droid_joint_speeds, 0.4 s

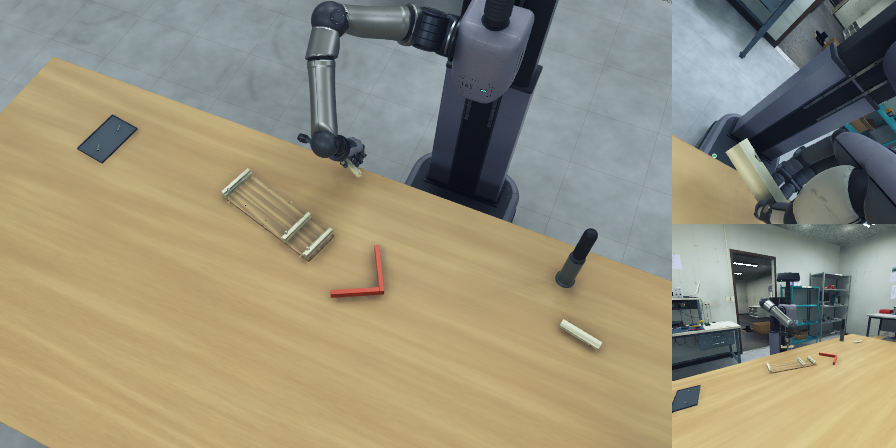R joints 127 47 25 97 -39 -82 -143, 378 -244 52, 0 0 -100, -94 33 0, 10, tips 13 28 105, 17 51 105, 3 49 105, -10 47 102. Torso joints 681. Base. Camera 1414 224 1552, -48 -23 -85, -43 90 -1

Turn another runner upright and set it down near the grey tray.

[0.00, 0.00, 0.00, 0.00, 0.00, 0.00, 0.00, 1.00, 0.000, 0.000, 0.000, 0.000, 0.000, 0.000, 0.000, 0.000, 0.000, 0.000, 0.000, 0.000, 0.000, 0.055, -0.319, -0.004]
